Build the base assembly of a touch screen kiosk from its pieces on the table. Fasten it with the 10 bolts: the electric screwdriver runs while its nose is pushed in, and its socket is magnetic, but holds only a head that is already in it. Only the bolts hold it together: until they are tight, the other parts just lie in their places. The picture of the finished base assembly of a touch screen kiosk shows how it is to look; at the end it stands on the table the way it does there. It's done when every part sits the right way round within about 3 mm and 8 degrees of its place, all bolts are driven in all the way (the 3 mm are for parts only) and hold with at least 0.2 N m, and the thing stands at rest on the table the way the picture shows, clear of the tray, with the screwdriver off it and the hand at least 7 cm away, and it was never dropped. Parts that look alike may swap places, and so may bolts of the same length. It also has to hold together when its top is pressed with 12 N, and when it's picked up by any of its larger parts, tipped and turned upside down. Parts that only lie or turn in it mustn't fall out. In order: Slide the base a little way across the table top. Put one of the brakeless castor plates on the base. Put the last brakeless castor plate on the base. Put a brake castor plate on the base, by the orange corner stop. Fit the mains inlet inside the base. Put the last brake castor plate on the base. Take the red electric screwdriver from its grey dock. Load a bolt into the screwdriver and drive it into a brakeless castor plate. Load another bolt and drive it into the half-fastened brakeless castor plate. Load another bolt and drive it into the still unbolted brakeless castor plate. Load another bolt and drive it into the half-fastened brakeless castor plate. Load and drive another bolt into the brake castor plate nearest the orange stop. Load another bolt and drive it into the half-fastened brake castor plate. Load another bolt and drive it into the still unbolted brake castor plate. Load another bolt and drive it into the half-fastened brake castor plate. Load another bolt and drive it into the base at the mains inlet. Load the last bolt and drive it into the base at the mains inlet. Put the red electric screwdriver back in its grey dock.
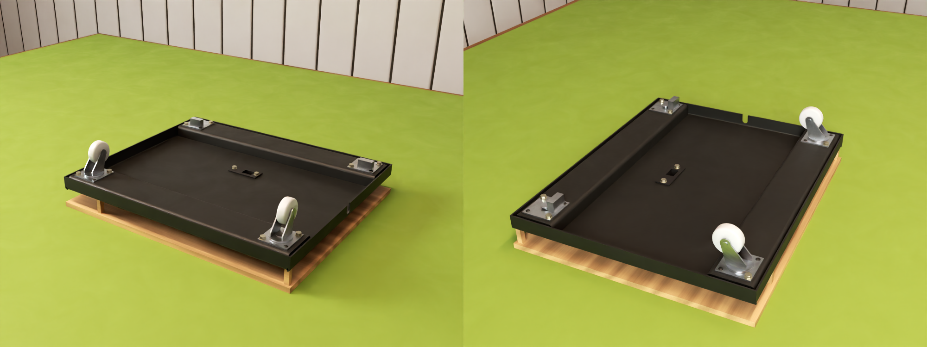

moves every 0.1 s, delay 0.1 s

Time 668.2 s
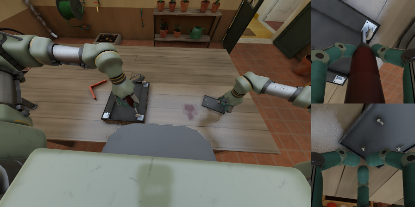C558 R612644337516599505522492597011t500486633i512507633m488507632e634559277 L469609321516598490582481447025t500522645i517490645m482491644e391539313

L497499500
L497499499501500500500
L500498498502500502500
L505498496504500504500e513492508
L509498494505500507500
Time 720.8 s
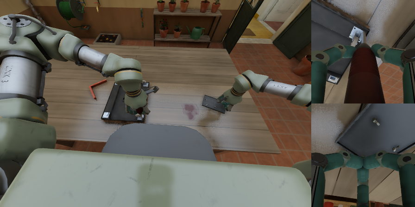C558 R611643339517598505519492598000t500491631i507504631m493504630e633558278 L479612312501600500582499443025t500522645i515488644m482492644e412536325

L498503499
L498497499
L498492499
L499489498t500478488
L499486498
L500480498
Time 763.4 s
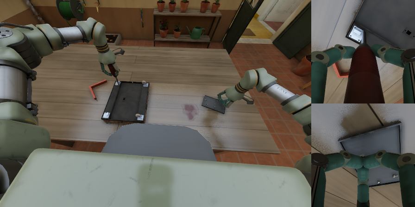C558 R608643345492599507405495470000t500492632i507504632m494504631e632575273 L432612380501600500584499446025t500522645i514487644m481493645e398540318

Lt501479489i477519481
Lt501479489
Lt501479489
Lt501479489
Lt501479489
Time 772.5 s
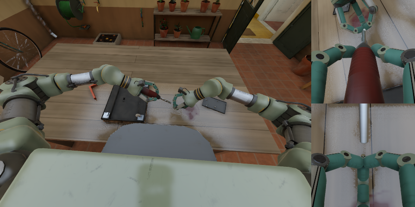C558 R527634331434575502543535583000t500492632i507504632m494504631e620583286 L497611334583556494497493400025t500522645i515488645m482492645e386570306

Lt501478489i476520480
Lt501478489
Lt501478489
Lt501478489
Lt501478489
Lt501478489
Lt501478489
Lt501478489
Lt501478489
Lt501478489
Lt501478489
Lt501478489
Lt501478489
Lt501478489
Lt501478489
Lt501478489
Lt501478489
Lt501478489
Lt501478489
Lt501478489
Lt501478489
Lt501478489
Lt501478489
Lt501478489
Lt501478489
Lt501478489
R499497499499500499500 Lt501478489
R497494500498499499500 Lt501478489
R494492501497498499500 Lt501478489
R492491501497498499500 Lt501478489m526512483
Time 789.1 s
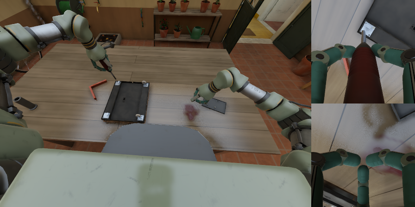C558 R562638345471594515489512401010t500487633i511507633m489507633e624582281 L424604380509598515583501445025t500522645i515488645m482492645e386539308

R526503507491547504500 Lt501478489
R526504508492548504500 Lt501478489
R526504508492548504500 Lt501478489
R525504508493548505500 Lt501478489
R524504507494548505500 Lt501478489
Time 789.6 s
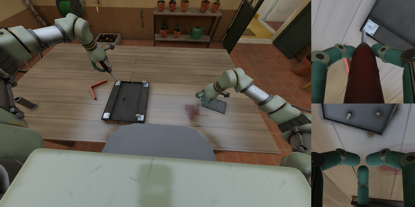C558 R573640350478596520428498430011t500486633i512507633m488507633e624585278 L423606381508598515584502445025t500522645i515488645m482492645e386540309

R524505507495547505500 Lt501478489
R523506507495545505500 Lt501478489
R519506506496537505500 Lt501478489
R514506504497528504500 Lt501478489
R508504502499516502500 Lt501478489
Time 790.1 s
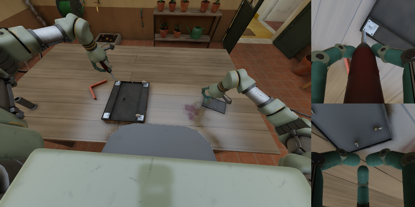C558 R583642353485596524401488488011t500486633i512507633m488507633e624589276 L423606381508598516584502445025t500522645i515488645m482492645e386540309

Lt501478489
Lt501478489
Lt501478489
Lt501478489
Lt501478489
Lt501478489
Lt501478489
Lt501478489m525512484
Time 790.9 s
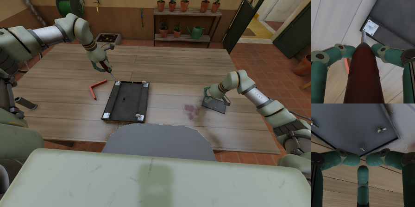C558 R585644354487596525401486502011t500486633i512507633m488507633e623590275 L423606381508598516584502445025t500522645i515488645m482492645e386540309

Lt501478489
Lt501478489
Lt501478489
Lt501478489
Lt501478489
Lt501478489
Lt501478489
Lt501478489
Lt501478489
Lt501478489
Lt501478489
Lt501478489
Lt501478489
Lt501478489
Lt501478489
Lt501478489
Lt501478489
Lt501478489
Lt501478489
Lt501478489
Lt501478489
L501499498t501478489
L501503498t501478489
L501506498500499500500t501478489
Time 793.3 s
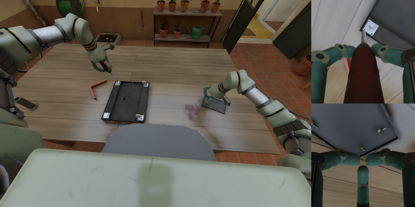C558 R585644354487596525401486502011t500486633i512507633m488507633e623590275 L423606381508598516584502445025t500522645i515488645m482492645e386540309

L501507499t501478489
L501505499t501478489
L501503499t501478489
L500501498t501478489
L500501498t501478489
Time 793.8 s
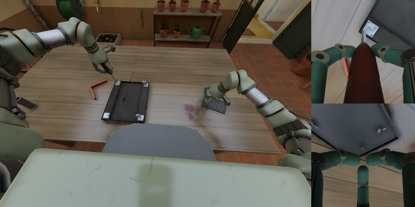C558 R585644354487596525401486502011t500486633i512507633m488507633e623590275 L424609381508599515584502446025t500522645i515488645m482492645e386542309

Lt501478489
L499499498t501478488
Lt501478488
Lt501478488m524513484
Lt501478488
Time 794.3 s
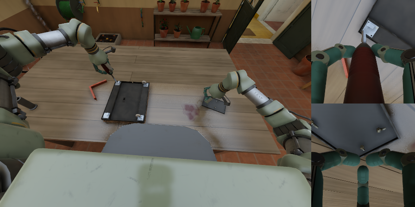C558 R585644354487596525401486502011t500486633i512507633m488507633e623590275 L423610381508598516584502446025t500522645i516489645m482492645e386542309

L499497498t501478488
L499497497t501478488
Lt501478488
L500498499499500501500t501478488
L502497503496500502500t501478488i475520479
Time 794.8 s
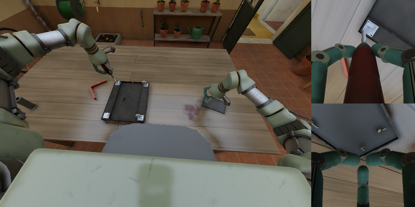C558 R585644354487596525401486502011t500486633i512507633m488507633e623590275 L423610381508598516584502446025t500522645i516489645m482492645e385542309

L504497506493500503500t501478488
L506497509491500504500t501478488
L506497511490500505500t501478488
L507497511490500505500t501478488
L506497509492500504500t501478488
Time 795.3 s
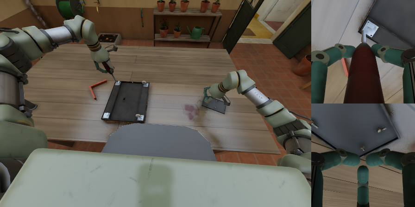C558 R585644354487596525401486502011t500486633i512507633m488507633e623590275 L425610384504600505584500446025t500522645i515489645m482492645e396541316

L504497505t501478488
Lt501478488
Lt501478488
Lt501478488
Lt501478488
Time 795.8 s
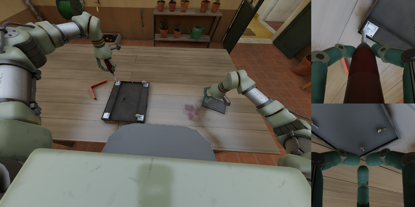C558 R585644354487596525401486502011t500486633i512507633m488507633e623590275 L426610386501600499584499446025t500522645i515489645m482492645e401540319

Lt501478488
Lt501478488
Lt501478488
Lt501478488
Lt501478488
Lt501478488m525512484
Lt501478488
Lt501478488
Lt501478488
Lt501478488
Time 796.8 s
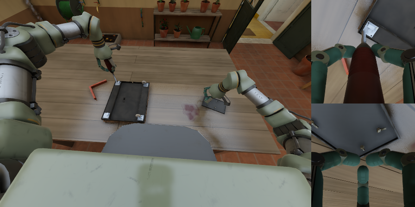C558 R585644354487596525401486502011t500486633i512507633m488507633e623590275 L426610386501600499584499446025t500522645i515489645m482492645e401540319

Lt501478488
Lt501478488
Lt501478488
Lt501478488
Lt501478488
Lt501478488
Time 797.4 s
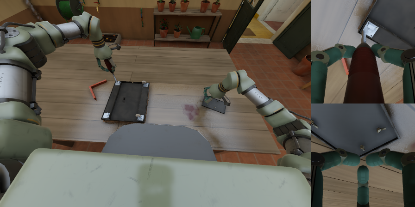C558 R585644354487596525401486502011t500486633i512507633m488507633e623590275 L426610386501600499584499446025t500522645i515489645m482492645e401540319

Lt501478488
Lt501478488
Lt501478488
Lt501478488
Lt501478488
Lt501478488
Lt501478488
Lt501478488
Lt501478488
Lt501478488
Lt501478488
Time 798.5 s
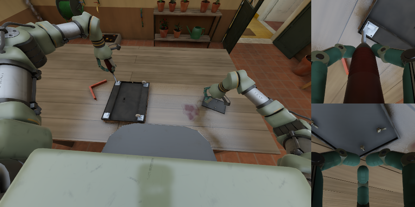C558 R585644354487596525401486502011t500486633i512507633m488507633e623590275 L426610386501600499584499446025t500522645i515489645m482492645e401540319

Lt501478488
Lt501478488
Lt501478488
Lt501478488
Lt501478488
Lt501478488
Lt501478488
Lt501478488
Lt501478488
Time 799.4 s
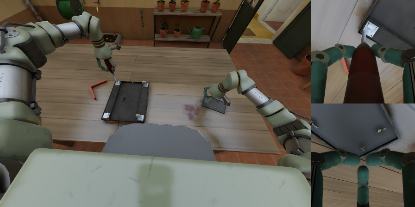C558 R585644354487596525401486502011t500486633i512507633m488507633e623590275 L426610386501600499584499446025t500522645i515489645m482492645e401540319

Lt501478488
Lt501478488
Lt501478488
Lt501478488
Lt501478488
Lt501478488
Lt501478488
Lt501478488
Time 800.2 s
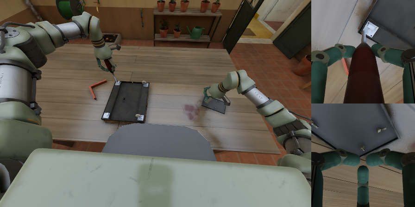C558 R585644354487596525401486502011t500486633i512507633m488507633e623590275 L426610386501600499584499446025t500522645i515489645m482492645e401540319

Lt501478488
Lt501478488m524512484
R500499499 L500498499t501478488
R499503499 L500500498t501478488
R499507500 L499502498t501478488
R498510500500499499500 L500505498t501478488
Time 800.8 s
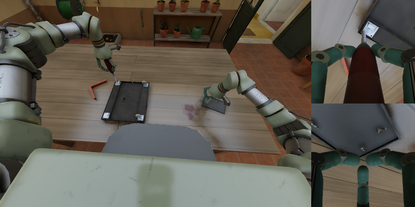C558 R585644354487596525401486502011t500486633i512507633m488507633e623590275 L426610386501600499584499446025t500522645i515489645m482492645e401540319

R499510500 L500506498t501478488
R500508501 L500507498t501478488
R501506502 L500507499t501478488
R502503502 Lt501478488
R502501501 L499506499t501478488
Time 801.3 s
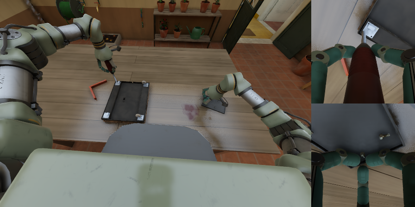C558 R585648355488596524401487501011t500486633i512507633m488507633e621592276 L426611386501600500584499446025t500522645i515489644m482492645e401541320

L499505499t501478488
Lt501478488
R500499500 Lt501478488
Rt500501499i499499499m501499499 Lt501478488
Rt500503498i496498497m504498497 Lt501478488
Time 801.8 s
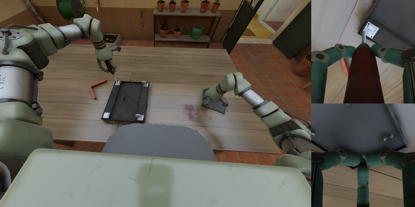C558 R585649356488596524401487501011t500486633i511507633m488507633e621593277 L426611387501600499584499446025t500522645i515489644m481492644e401542320

R499499500t500505497i494497496m506497496 Lt501478488
Rt500505497i493496496m506497496 L500505499t501478488
R501499499t500504498i495497497m505497497 Lt501478488
R502500497t500503499i496498498 L500505499t501478488
R504500496499500500500m504498498 L499506498t501478488
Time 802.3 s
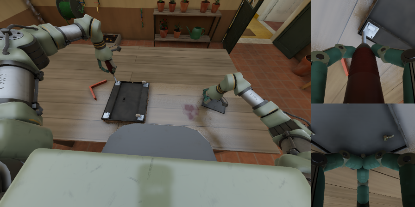C558 R585649356488596525401487501001t500491630i507503630m492504629e621593277 L426612387501600499584499446025t500522645i515489644m481492645e402542320

R504500495496500498500i496498498 Lt501478488
R504499496493500497500t500502499 Lt501478488
R504499496489500495500m504498498 Lt501478488
R503499497488500494500t500502500i496499499m504498499 L499506498t501478488
R502499498490500494500i497500499 Lt501478488
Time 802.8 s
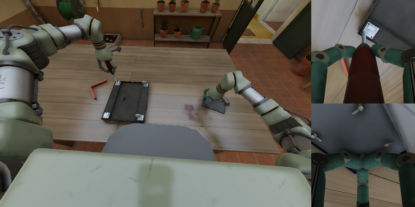C558 R587649354491598516400491502000t500492630i507502630m493504630e621591279 L426612387501600500584499446025t500522645i515489644m481492644e401542321

R501500499494500496500t500498502i502503502m499501502 Lt501478488
R500501499i502503502 Lt501478488
R499499499501500501500 L500498499t501478488m525511484
Ri503502503m499501501 Lt501478488
Lt501478488
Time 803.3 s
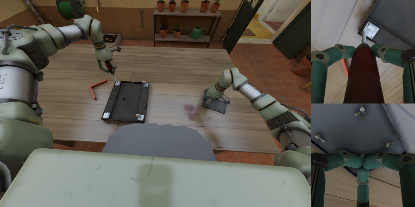C558 R588649354495599510400495503002t500490632i507505631m492505632e619589283 L426612386501600500584499446025t500522645i515489644m481492645e401542320

Lt501478488
Ri503501502 Lt501478488
Lt501478488
Ri500499500 L499504498t501478488
R500500500499500499500 L498509497501500499500t501478488
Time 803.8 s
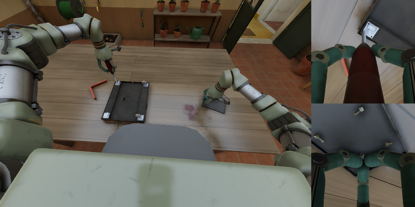C558 R588649353494599511400494503005t500490632i510506633m491505632e620589282 L426611386501600499584499446025t500522645i515489644m482492645e402541320

R501501500i499499499 L498511497t501478488
R500500500498500499500 L499510497t501478488
R500500499499500499500 L499509498t501478488
Lt501478489
Lt501478489
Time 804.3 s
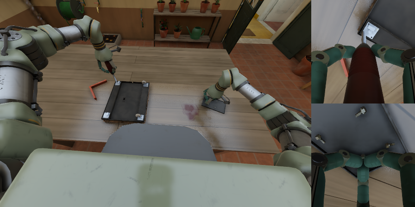C558 R588650354495599509400495503004t500490632i509505632m491505632e619589283 L425612386502600500584499446025t500522645i515488644m482492644e400542320

Lt501478489
Rt500505500i496498500m504498500 Lt501478489
Lt501478489
Rm504497500 Lt501478488
Rt500500499i499499498m501499498 Lt501478489i477521480
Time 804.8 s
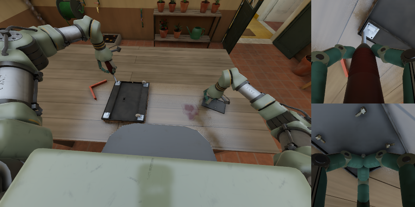C558 R588650354496599509400495503000t500493633i507504633m493505634e619589284 L426612387502600500584499446025t500522645i515488644m481492644e401542320

R499499500t500502497i496497496m504497496 L498509499t501478489
R499498500t500503497m504497495 Lt501478489
R499495500i495497497m505497496 Lt501478488
R499492500 Lt501478488
R499488500 Lt501478488
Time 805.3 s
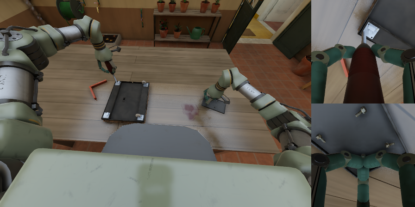C558 R588649354495599509400495503000t500493632i507504632m493504633e619588284 L425612387502600500584499446025t500522645i515488644m481492644e401542320

R499485500 Lt501478488
R499485500 Lt501478488
R499486500 Lt501478488
R499490500 Lt501478488
Lt501478488
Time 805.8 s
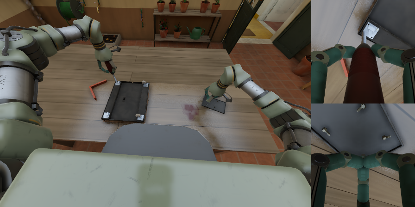C558 R588644354496599509400495503000t500493632i507504632m493504633e620586284 L425612387502600500584499446025t500522645i515488644m481492644e401542320

Lt501478488
Lt501478488i477521480
Lt501478488
Lt501478488
Lt501478488
L499508498t501478488
L499507498t501478488
L499505498t501478488m526510484
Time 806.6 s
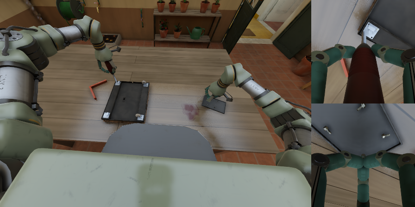C558 R588643354495599509400495503000t500493632i507504632m493504633e620585284 L425612387502600500584499446025t500522645i515488644m481492644e401542320

L499502499t501478489
L499498499t501478489
L499493499t501478488
L499488499t501478488
L499483498t501478488
